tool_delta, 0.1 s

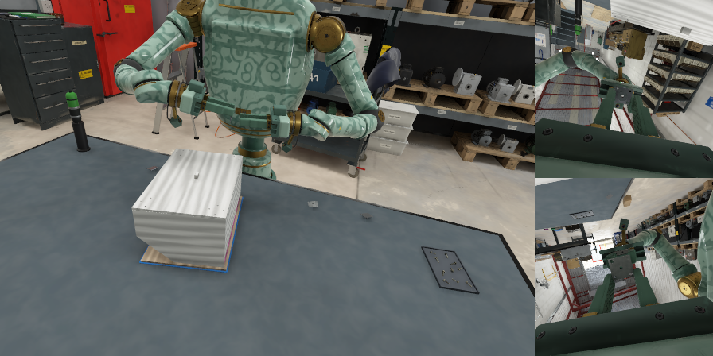R -76 256 780, 98 20 7, -7 1 100, 31. L -37 282 781, -100 0 -5, 5 0 -100, 27. Base. Camera 574, 5 51 86, 100 -10 0

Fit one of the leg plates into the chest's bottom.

R500500500500500500494 L499500506 B500500500
